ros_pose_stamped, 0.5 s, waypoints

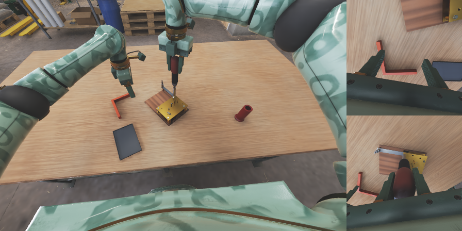R 595 -51 211, -1 1 -100, -50 -87 -1, 35. L 595 156 116, 0 0 -100, -98 -20 1, 80. Base. Camera 173 -6 511, 54 -5 -84, -9 -100 0
right_pose: {position: {x: 0.5950, y: -0.0512, z: 0.2114}, orientation: {x: -0.966, y: 0.257, z: 0.004, w: 0.004}}
right_gripper: {position: 0.0354}
left_pose: {position: {x: 0.5946, y: 0.1559, z: 0.1164}, orientation: {x: 0.775, y: -0.632, z: -0.001, w: 0.003}}
left_gripper: {position: 0.0799}
base: {forward: 0.0000, left: 0.0000, turn_left: 0.000}

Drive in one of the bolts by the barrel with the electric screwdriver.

right_pose: {position: {x: 0.5950, y: -0.0512, z: 0.2054}, orientation: {x: -0.966, y: 0.258, z: -0.003, w: 0.002}}
right_gripper: {position: 0.0254}
left_pose: {position: {x: 0.5945, y: 0.1557, z: 0.1165}, orientation: {x: 0.775, y: -0.632, z: -0.001, w: 0.002}}
base: {forward: 0.0002, left: 0.0005, turn_left: 0.000}
